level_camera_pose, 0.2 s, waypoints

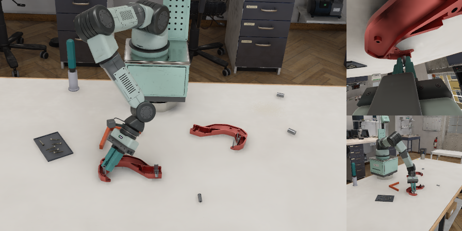R -168 1048 1233, -50 71 -49, 70 0 -71, 11. Camera 1091, 3 56 83, 100 -5 0
R458762558450571451570500429011

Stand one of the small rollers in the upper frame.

R458764558451572450571500429008
